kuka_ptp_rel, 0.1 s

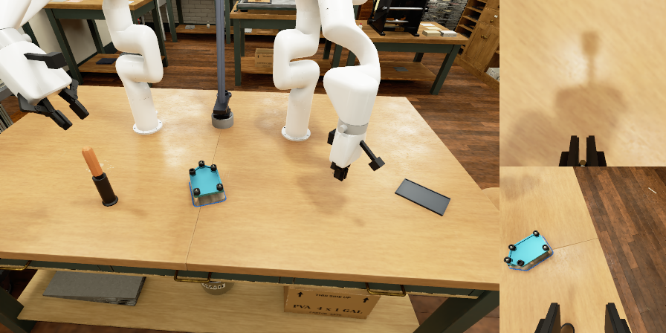R joints -10 1 5 102 36 74 -88, 576 -242 1120, 15 56 -82, 96 -26 0, 40. L joints -24 -5 11 141 0 42 31, 453 427 887, 3 3 -100, 69 -72 0, 6. Camera 1093 190 1427, -76 -5 -64, -7 100 1

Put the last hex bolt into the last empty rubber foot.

L: PTP_REL {A1 1.69, A2 -0.79, A3 0.49, A4 0.69, A5 0.48, A6 -0.89, A7 -6.96}
L: GRIP(4.2)
